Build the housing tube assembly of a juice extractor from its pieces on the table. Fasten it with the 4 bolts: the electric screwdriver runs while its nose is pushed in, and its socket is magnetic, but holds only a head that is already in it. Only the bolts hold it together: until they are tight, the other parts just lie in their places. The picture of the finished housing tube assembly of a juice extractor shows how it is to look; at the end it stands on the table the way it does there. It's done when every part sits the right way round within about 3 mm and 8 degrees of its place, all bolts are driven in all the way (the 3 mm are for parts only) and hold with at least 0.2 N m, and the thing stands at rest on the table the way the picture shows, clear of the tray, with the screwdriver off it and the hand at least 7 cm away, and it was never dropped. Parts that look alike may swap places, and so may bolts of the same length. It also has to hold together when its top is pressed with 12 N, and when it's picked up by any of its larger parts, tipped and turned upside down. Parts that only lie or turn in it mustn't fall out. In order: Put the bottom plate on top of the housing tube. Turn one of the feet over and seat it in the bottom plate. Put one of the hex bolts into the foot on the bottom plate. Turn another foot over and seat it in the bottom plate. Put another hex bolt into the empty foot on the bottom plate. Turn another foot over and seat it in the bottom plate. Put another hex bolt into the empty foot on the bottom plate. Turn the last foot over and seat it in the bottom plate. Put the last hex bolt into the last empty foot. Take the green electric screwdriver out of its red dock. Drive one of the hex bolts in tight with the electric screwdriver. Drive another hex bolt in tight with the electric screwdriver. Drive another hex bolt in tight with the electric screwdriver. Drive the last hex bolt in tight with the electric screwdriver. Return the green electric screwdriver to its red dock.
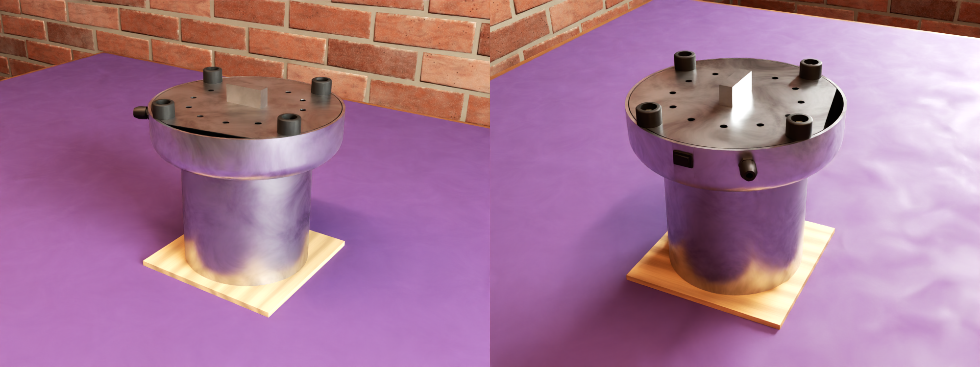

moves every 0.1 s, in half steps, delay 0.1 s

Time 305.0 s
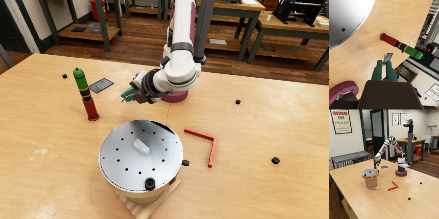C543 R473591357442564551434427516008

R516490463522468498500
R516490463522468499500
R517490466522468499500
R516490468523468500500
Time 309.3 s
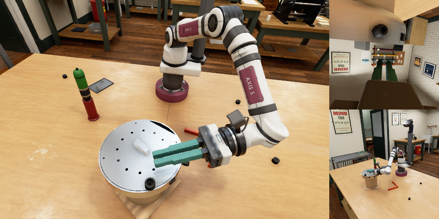C543 R496581298402511481519494402008

R487508461
R492512471
R496514483
R498514493
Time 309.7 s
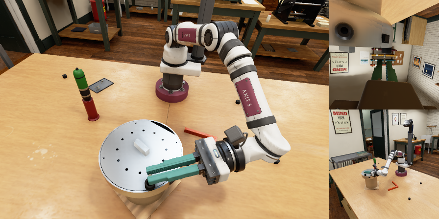C543 R494584292403510480519494402008

R500510500
R500506500
hold
hold
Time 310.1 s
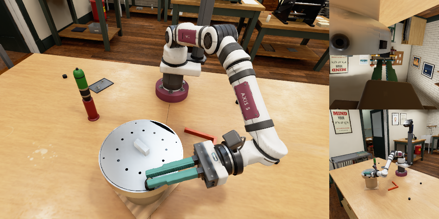C543 R494585292403510480520494402008

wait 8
R500500500498500499500
R500500500494500500500
hold
R502500501496500499500
hold
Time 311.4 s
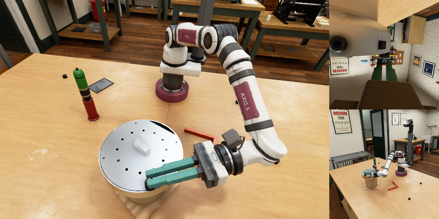C543 R494585292403510479520491402008

hold
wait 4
R498502499
R498504499
R500506500
